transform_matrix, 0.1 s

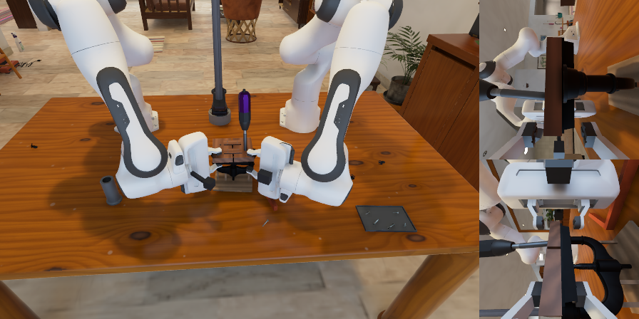R 446 -10 133, -39 92 0, 0 0 -100, 34. L 471 90 133, -53 -85 0, 0 0 -100, 52. Camera 1118 3 669, -78 6 -63, 7 100 1
right matrix: 0.919 0.001 -0.394 0.446 0.394 -0.003 0.919 -0.010 0.000 -1.000 -0.003 0.133; gripper: 0.034
left matrix: -0.846 -0.003 -0.533 0.471 0.533 0.002 -0.846 0.090 0.003 -1.000 0.000 0.133; gripper: 0.052

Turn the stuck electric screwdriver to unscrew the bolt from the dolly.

right matrix: 0.919 0.005 -0.394 0.446 0.394 -0.003 0.919 -0.010 0.003 -1.000 -0.005 0.133; gripper: 0.000
left matrix: -0.846 -0.003 -0.533 0.481 0.533 0.001 -0.846 0.105 0.004 -1.000 0.001 0.137
